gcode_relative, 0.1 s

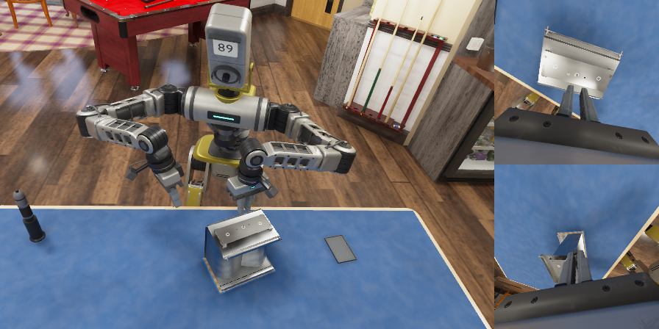R 458 -67 1034, 9 31 -95, -75 -60 -26, 6. L 432 129 1028, 1 -1 -100, 62 -78 1, 13. Base. Camera 1120 155 1759, -77 -4 -63, -14 98 11

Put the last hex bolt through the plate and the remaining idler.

T1 G91 G1 X-2.9 Y10.1 Z-3.8 A4.7 B0.8 C-3.6 S0.1
